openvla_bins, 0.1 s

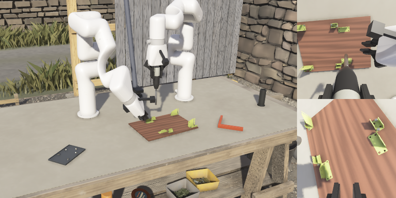R -24 82 1640, 46 55 70, 11 74 -66, 16. L 40 -129 1606, -1 93 36, -91 14 -40, 34. Camera 765, 1 -93 -36

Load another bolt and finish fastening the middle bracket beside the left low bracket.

122 130 122 139 140 149 46 129 137 123 128 128 128 57
